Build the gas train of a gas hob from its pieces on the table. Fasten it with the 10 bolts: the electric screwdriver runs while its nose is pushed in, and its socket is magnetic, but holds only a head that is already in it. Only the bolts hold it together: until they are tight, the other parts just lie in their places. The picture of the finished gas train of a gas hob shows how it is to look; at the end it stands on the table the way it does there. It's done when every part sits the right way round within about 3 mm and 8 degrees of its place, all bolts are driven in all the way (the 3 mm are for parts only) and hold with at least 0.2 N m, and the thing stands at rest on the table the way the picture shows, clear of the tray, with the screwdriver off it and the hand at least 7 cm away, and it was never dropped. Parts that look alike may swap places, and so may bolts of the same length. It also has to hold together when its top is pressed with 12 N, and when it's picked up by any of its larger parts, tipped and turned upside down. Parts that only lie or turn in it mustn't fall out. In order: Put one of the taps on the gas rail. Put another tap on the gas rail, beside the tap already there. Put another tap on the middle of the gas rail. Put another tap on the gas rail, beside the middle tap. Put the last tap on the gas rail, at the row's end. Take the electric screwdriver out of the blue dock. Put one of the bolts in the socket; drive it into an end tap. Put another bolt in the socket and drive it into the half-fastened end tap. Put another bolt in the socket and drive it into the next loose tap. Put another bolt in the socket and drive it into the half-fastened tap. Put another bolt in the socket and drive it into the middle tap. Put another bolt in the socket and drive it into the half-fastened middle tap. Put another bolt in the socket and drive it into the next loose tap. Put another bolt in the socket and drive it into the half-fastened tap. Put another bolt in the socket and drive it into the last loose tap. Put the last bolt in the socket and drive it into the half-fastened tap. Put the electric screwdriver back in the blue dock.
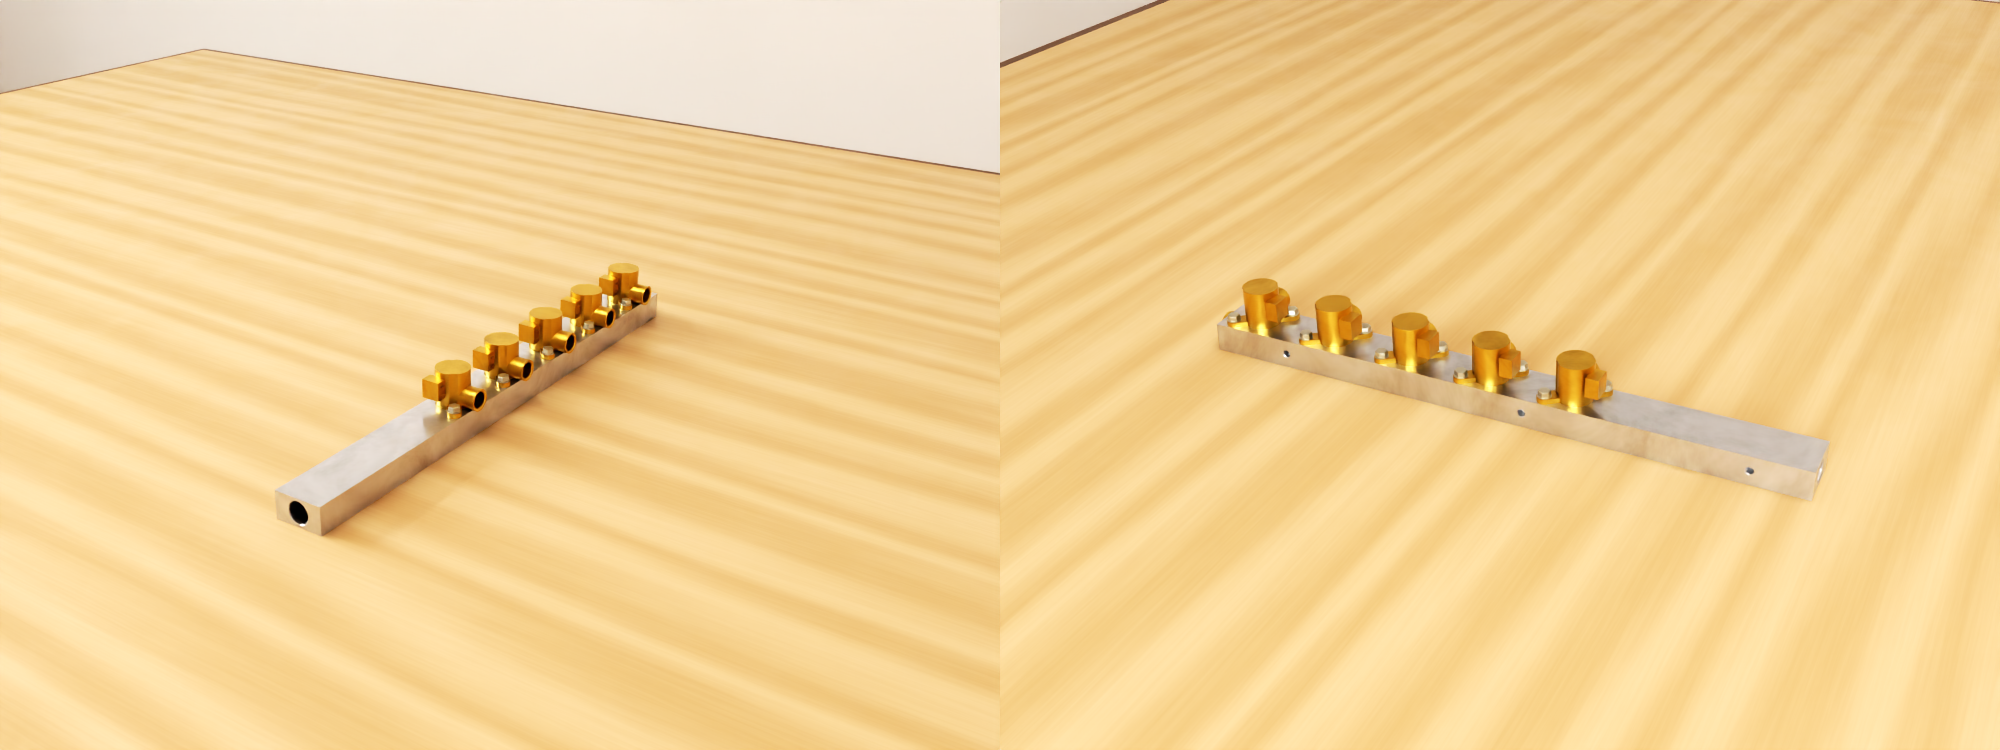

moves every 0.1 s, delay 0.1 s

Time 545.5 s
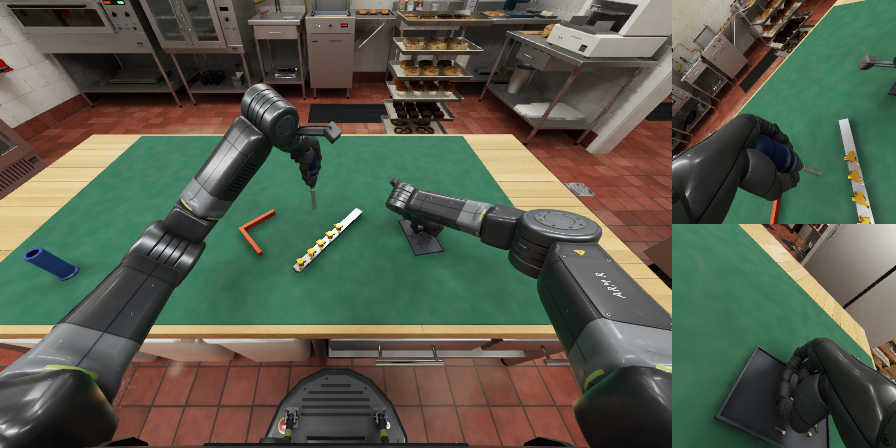C550 R571645364509600501598491516000t518540604i519554606m507545563r490543556l478542551e586571299 L481585364500600501475501403025t516474624i524434625m507434625r490457556l478458550e423580299 E500546

hold
R505501496t501502499i501497499
R507499496
R501493499
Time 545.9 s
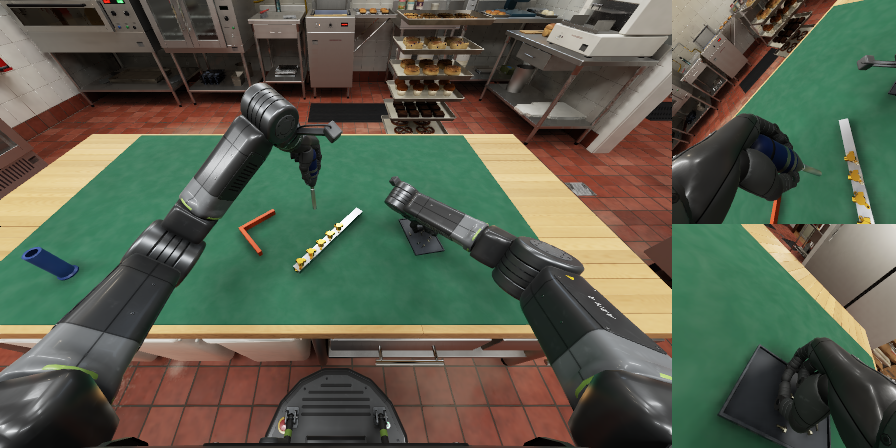C550 R571644363508600501598492516000t518541604i519554606m507545563r490543556l478542551e585585293 L481585364500600501475501403025t516474624i524434625m507434625r490457556l478458550e423580299 E500546

R500486499i500498499m500500501
R500479499t500501500i500499500r500499501l500500501
R500477499m500499502r500499502
R500480499i500498499m500499502l501499502
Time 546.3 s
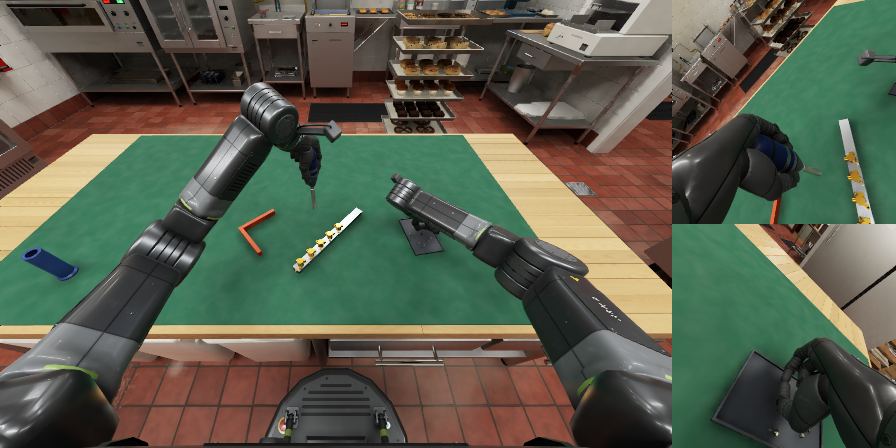C550 R571640363509600501598491516000t518540605i519553607m507545563r490543556l478542551e586583293 L481585364500600501475501403025t516474624i524434625m507434625r490457556l478458550e423580299 E500546

R499485499t500502499
R499491499m500500501r500500501
Rm500500501
hold
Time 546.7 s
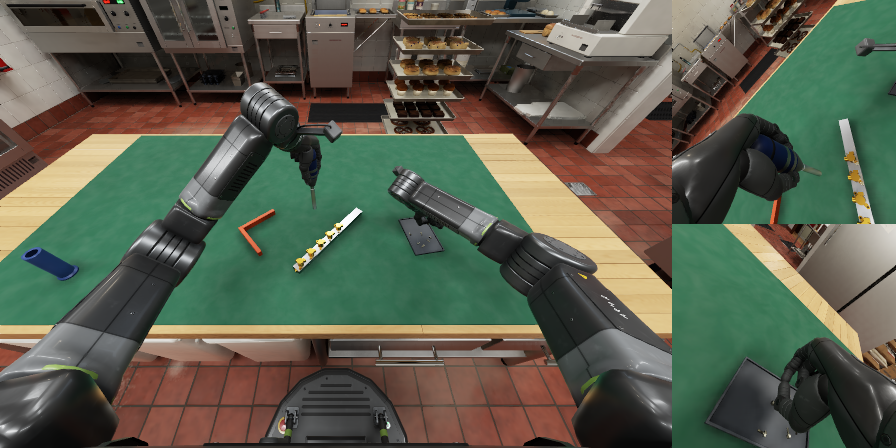C550 R571634363509600501598491516000t518540605i519553607m507544565r490542558l479541553e587581294 L481585364500600501475501403025t516474624i524434625m507434625r490457556l478458550e423580299 E500546

hold
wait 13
R499498499500499500500
R498497498500497500500
R497495498500494500500
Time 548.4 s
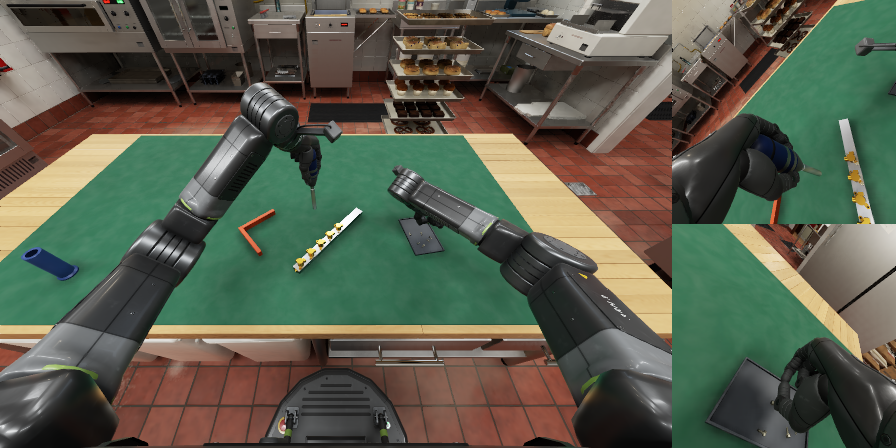C550 R571634363508600501598491518000t518540605i519553607m507544566r490542558l479541553e588581294 L481585364500600501475501403025t516474624i524434625m507434625r490457556l478458550e423580299 E500546

R496494497500492500500
R494493497499489500500
R491493496499486500500
R489491496499482501500
